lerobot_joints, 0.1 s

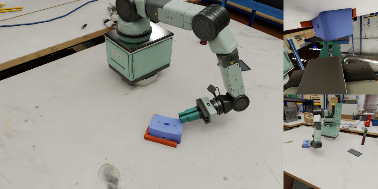R joints -8 78 8 81 -55 95 -13, 407 -108 79, -44 -87 -24, 89 -45 0, 11. Camera 875 -688 816, -59 48 -65, 63 78 0
{"j1.pos": -7.8, "j2.pos": 78.2, "j3.pos": 7.6, "j4.pos": 81.0, "j5.pos": -54.7, "j6.pos": 94.6, "j7.pos": -12.7, "grip.pos": 12}

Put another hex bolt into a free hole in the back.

{"j1.pos": -7.8, "j2.pos": 78.2, "j3.pos": 7.6, "j4.pos": 81.0, "j5.pos": -54.7, "j6.pos": 94.6, "j7.pos": -12.7, "grip.pos": 12}
